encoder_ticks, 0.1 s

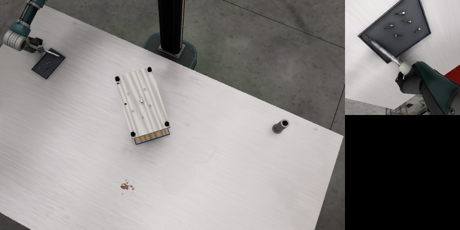R joints 51 49 -57 54 50 -101 -5, 446 -483 38, -86 -26 -44, 49 -17 -86, 0, tips 35 64 102, 20 38 68, 5 37 68, -9 33 63, -22 31 61. Torso joints 697. Base. Camera 885 477 1310, -28 -13 -95, -44 90 1
2631,2602,1398,2664,2622,900,1996,0,35,64,102,20,38,68,5,37,68,-9,33,63,-22,31,61,697,0,0,2048

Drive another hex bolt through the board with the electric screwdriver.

2630,2602,1397,2667,2620,900,2000,0,35,65,101,20,45,59,6,43,57,-11,42,54,-23,41,48,697,0,0,2048
